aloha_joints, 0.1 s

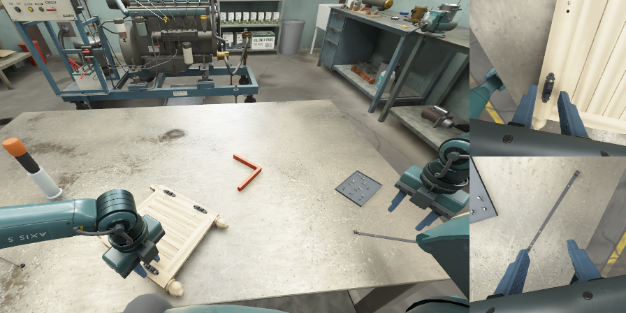R joints 67 109 -92 112 -91 66 78, 250 -534 123, 0 1 -100, -97 -26 0, 54. L joints 83 29 -111 107 -103 68 122, 382 88 57, -2 0 -100, 64 -77 -1, 30. Torso joints 408. Base. Head -20 41. Camera 109 -29 584, 71 -26 -66, -34 -94 0
[1.446, 0.498, -1.944, 1.864, -1.799, 1.194, 2.124, 0.27, 1.176, 1.901, -1.598, 1.948, -1.597, 1.151, 1.356, 0.49, 0.408, 0.000, 0.000, 0.000, -0.350, 0.716]

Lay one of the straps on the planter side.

[1.446, 0.497, -1.945, 1.863, -1.800, 1.193, 2.124, 0.27, 1.206, 1.937, -1.634, 1.904, -1.581, 1.148, 1.700, 0.49, 0.408, 0.000, 0.000, 0.000, -0.349, 0.716]
